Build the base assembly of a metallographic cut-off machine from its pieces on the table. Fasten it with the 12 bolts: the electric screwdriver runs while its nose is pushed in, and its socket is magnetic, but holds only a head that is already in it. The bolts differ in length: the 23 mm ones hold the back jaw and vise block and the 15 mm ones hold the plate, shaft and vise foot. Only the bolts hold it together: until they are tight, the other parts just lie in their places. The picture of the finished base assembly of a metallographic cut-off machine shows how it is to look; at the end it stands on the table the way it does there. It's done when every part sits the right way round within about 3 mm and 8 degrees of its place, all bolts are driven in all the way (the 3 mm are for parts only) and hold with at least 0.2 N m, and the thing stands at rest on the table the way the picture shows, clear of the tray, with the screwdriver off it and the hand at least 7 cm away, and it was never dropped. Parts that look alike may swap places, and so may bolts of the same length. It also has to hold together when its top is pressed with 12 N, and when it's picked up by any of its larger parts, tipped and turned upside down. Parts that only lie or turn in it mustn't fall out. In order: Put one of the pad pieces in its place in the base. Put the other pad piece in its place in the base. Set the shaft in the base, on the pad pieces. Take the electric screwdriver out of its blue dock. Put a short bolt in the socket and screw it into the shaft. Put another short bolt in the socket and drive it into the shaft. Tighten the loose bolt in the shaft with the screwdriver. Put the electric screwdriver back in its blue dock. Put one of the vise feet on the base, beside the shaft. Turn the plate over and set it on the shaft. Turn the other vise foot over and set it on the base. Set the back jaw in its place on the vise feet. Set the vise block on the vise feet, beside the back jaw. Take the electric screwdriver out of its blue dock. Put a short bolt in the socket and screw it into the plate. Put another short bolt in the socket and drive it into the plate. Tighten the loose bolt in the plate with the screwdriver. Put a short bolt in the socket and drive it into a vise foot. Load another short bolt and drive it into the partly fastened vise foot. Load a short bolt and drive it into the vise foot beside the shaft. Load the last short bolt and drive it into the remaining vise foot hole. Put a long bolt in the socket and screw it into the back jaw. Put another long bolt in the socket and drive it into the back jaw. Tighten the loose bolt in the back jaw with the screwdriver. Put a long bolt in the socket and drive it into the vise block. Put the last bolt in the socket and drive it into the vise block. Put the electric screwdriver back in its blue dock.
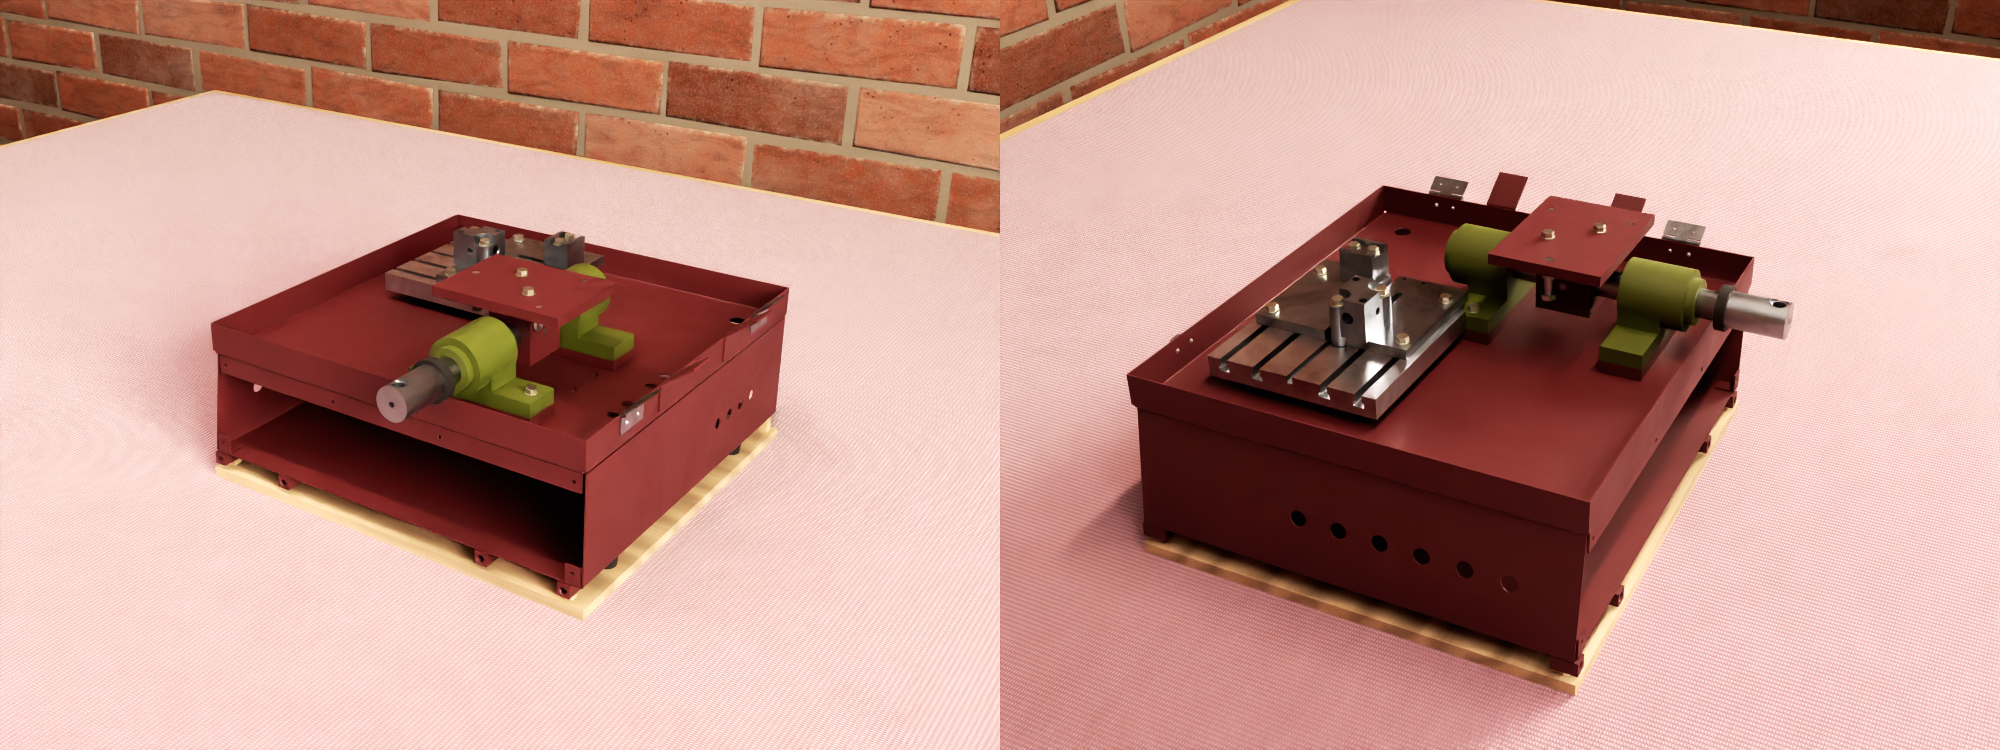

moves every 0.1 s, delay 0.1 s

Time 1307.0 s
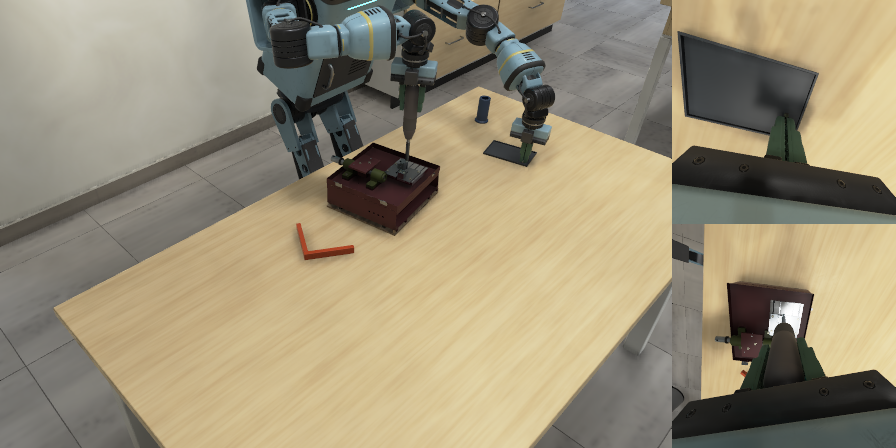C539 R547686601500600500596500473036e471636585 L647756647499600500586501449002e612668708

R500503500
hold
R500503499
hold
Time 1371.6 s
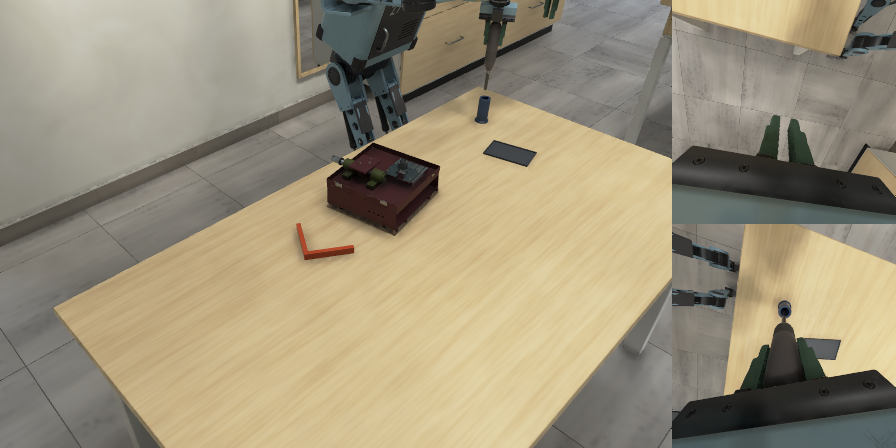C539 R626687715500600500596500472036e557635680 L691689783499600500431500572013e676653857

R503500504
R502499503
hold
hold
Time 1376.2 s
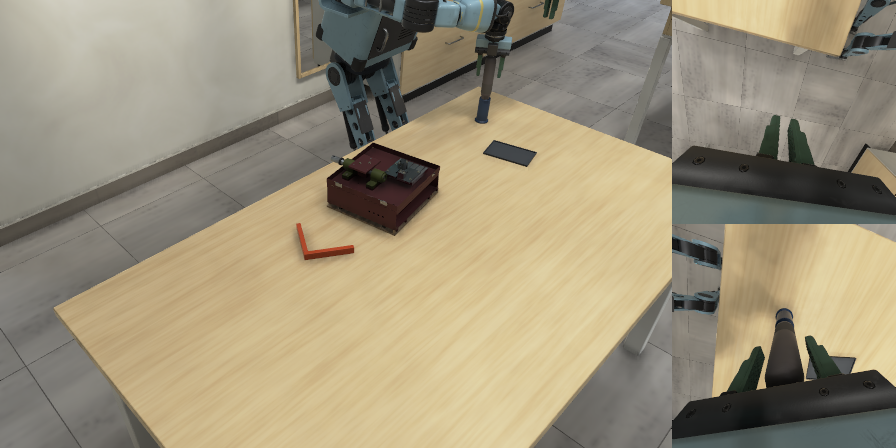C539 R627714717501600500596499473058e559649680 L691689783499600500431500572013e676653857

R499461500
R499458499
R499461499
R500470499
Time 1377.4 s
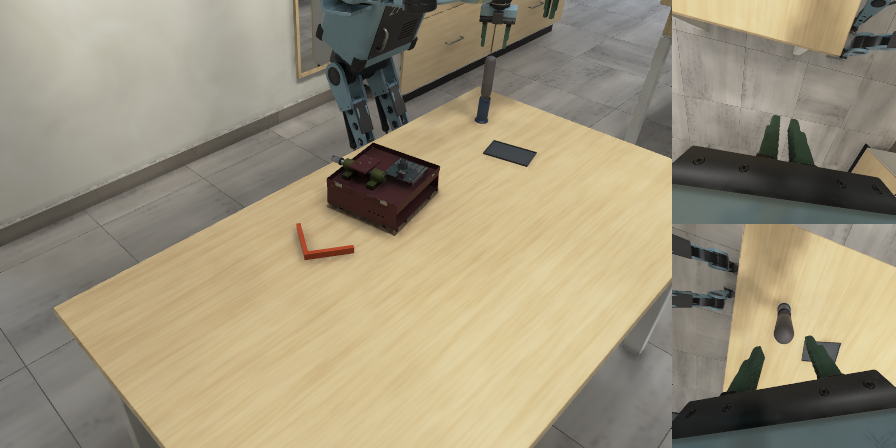C539 R626689716501600500596499473058e558636681 L691689783499600500431500572013e676653857

hold
hold
hold
hold
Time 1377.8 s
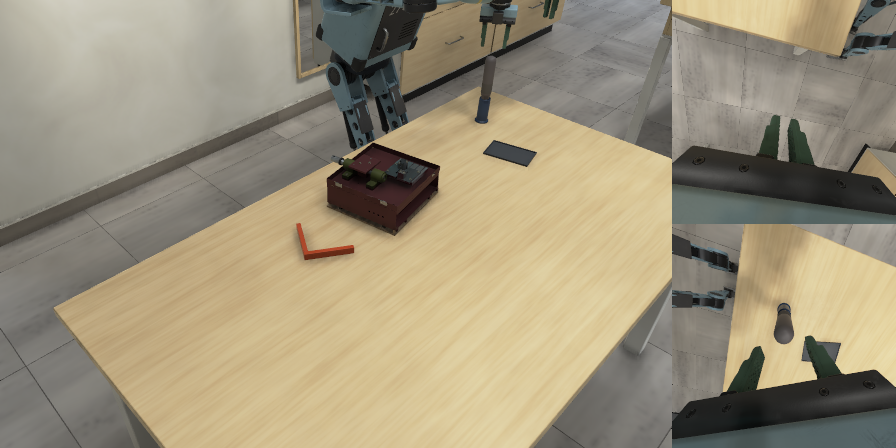C539 R626689716501600500596499473058e558636681 L691689783499600500431500572013e676653857

done
